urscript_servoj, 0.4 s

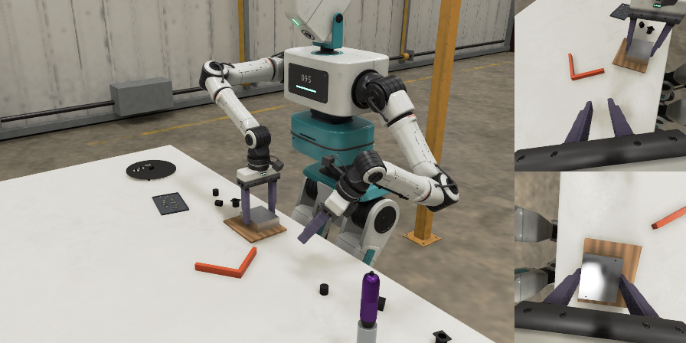R joints 94 -1 -116 94 -88 64 2, 357 50 36, -1 -1 -100, 100 4 -1, 82. L joints -8 40 26 118 -104 97 134, 386 331 113, 32 -49 -81, -84 -55 1, 35. Torso joints 353. Base. Camera 1081 1237 751, -48 -79 -38, -85 52 -2
servoj([1.6331, -0.0227, -2.0297, 1.6479, -1.5343, 1.1148, 0.0336]) # right
rq_move(92) # right
servoj([-0.1357, 0.7052, 0.4457, 2.0677, -1.8113, 1.6911, 2.3424]) # left
rq_move(185) # left
set_torso([0.353])
set_base([0.000, 0.000, 0.0000])

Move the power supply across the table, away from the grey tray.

servoj([1.6229, -0.0227, -2.0353, 1.6412, -1.5409, 1.1075, 0.0298]) # right
rq_move(112) # right
servoj([-0.1367, 0.7045, 0.4464, 2.0679, -1.8114, 1.6908, 2.3416]) # left
set_base([0.000, 0.000, 0.0005])
